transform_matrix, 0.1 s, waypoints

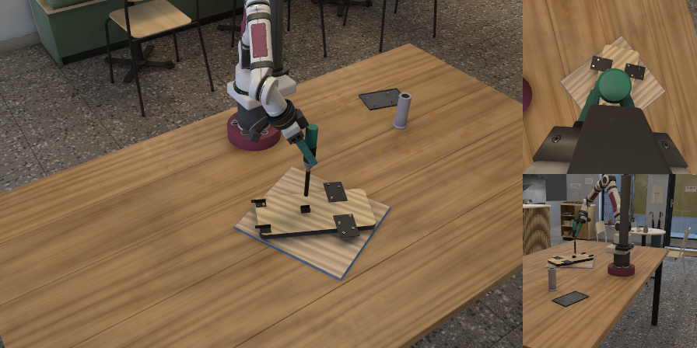R 374 -76 198, 16 46 -88, 94 -34 0, 30. Camera 1183 -754 1045, -63 42 -65, 55 83 0
matrix: 0.295 0.942 0.161 0.374 0.824 -0.336 0.456 -0.076 0.484 -0.002 -0.875 0.198; gripper: 0.030

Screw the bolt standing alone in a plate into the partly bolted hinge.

matrix: 0.284 0.945 0.164 0.389 0.821 -0.328 0.468 -0.033 0.495 0.001 -0.869 0.202; gripper: 0.000
